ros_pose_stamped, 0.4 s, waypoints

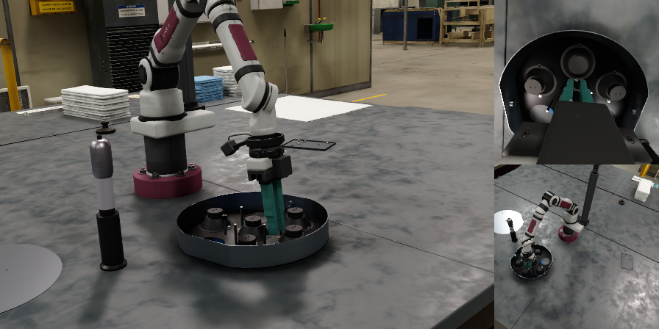R 451 -59 36, 11 2 -99, 20 -98 0, 12. Camera 1169 -741 435, -73 63 -27, 66 75 -5
pose: {position: {x: 0.4515, y: -0.0590, z: 0.0363}, orientation: {x: -0.993, y: -0.103, z: -0.056, w: 0.005}}
gripper: {position: 0.0121}

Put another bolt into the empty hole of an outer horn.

pose: {position: {x: 0.4547, y: -0.0582, z: 0.0531}, orientation: {x: -0.993, y: -0.102, z: -0.056, w: 0.005}}
